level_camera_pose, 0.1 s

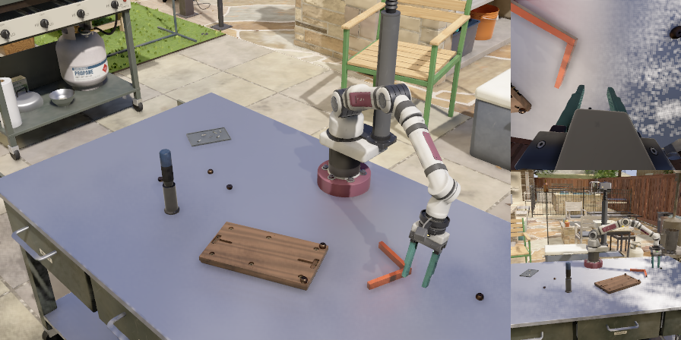R 361 1045 1182, -20 97 -14, 75 6 -66, 44. Camera 1114, -2 52 85, 100 3 0
R590761546480597486575506434044

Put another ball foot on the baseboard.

R603763545484597483584504446044
